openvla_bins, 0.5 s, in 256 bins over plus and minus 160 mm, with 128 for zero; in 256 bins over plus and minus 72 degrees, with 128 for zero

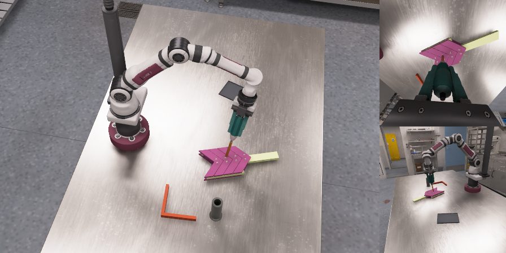R 174 17 1673, -21 78 59, 91 37 -16, 30. Camera 1514, 1 -60 -80

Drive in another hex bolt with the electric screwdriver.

132 133 112 143 137 121 0
